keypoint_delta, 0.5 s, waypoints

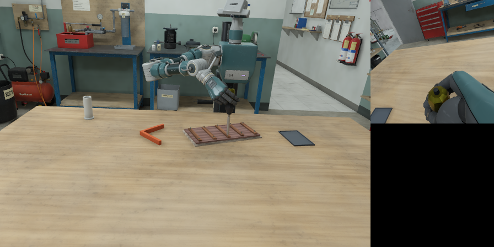R 225 349 1104, 79 62 2, 0 4 -100, 0, tips 15 40 122, 23 49 123, 6 50 123, -10 44 55, -22 42 51. Base. Camera 527, 2 38 92, 100 -4 0

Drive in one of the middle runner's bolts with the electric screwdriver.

R500504500500500501500500501t500530485i497488494m498485490r500499501l501499500 B500500500
